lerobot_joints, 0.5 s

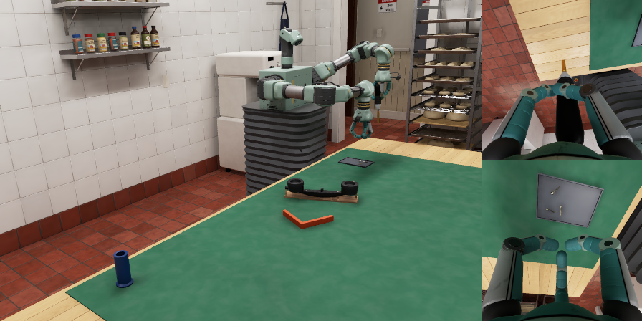R joints 90 15 -92 98 -124 106 71, 470 -7 116, 0 -1 -100, -93 37 0, 12, tips 0 -14 132, 12 7 133, -12 7 133. L joints 129 53 -118 110 -101 105 -54, 441 301 267, 0 -1 -100, 33 -94 1, 29, tips 0 -9 137, -5 -17 143, -41 3 143. Torso joints 303. Base. Camera 1313 -1962 671, -61 73 -30, 78 63 -5
{"right_j1.pos": 90.1, "right_j2.pos": 15.0, "right_j3.pos": -92.4, "right_j4.pos": 98.0, "right_j5.pos": -124.4, "right_j6.pos": 106.3, "right_j7.pos": 70.9, "right_grip.pos": 8, "right_thumb_x.pos": 0.0, "right_thumb_y.pos": -13.7, "right_thumb_z.pos": 132.4, "right_index_x.pos": 12.0, "right_index_y.pos": 7.2, "right_index_z.pos": 132.6, "right_middle_x.pos": -11.9, "right_middle_y.pos": 6.8, "right_middle_z.pos": 132.6, "left_j1.pos": 129.0, "left_j2.pos": 53.3, "left_j3.pos": -117.6, "left_j4.pos": 109.5, "left_j5.pos": -100.7, "left_j6.pos": 105.4, "left_j7.pos": -53.8, "left_grip.pos": 21, "left_thumb_x.pos": 0.0, "left_thumb_y.pos": -8.7, "left_thumb_z.pos": 137.1, "left_index_x.pos": -5.2, "left_index_y.pos": -16.9, "left_index_z.pos": 142.5, "left_middle_x.pos": -41.4, "left_middle_y.pos": 2.6, "left_middle_z.pos": 143.2, "t1.pos": 302.5, "forward.pos": 0.0, "left.pos": 0.0, "turn_left.pos": 0.0}

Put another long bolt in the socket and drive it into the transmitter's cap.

{"right_j1.pos": 90.1, "right_j2.pos": 14.8, "right_j3.pos": -92.4, "right_j4.pos": 97.9, "right_j5.pos": -124.4, "right_j6.pos": 106.3, "right_j7.pos": 70.9, "right_grip.pos": 8, "right_thumb_x.pos": 0.0, "right_thumb_y.pos": -13.7, "right_thumb_z.pos": 132.4, "right_index_x.pos": 11.6, "right_index_y.pos": 7.1, "right_index_z.pos": 132.5, "right_middle_x.pos": -12.0, "right_middle_y.pos": 6.8, "right_middle_z.pos": 132.5, "left_j1.pos": 129.1, "left_j2.pos": 53.4, "left_j3.pos": -117.7, "left_j4.pos": 109.4, "left_j5.pos": -100.7, "left_j6.pos": 105.6, "left_j7.pos": -54.1, "left_grip.pos": 10, "left_thumb_x.pos": 0.0, "left_thumb_y.pos": -17.5, "left_thumb_z.pos": 129.3, "left_index_x.pos": -26.9, "left_index_y.pos": 15.4, "left_index_z.pos": 114.4, "left_middle_x.pos": 2.6, "left_middle_y.pos": 1.1, "left_middle_z.pos": 127.6, "t1.pos": 302.6, "forward.pos": 0.0, "left.pos": 9.2, "turn_left.pos": 0.0}
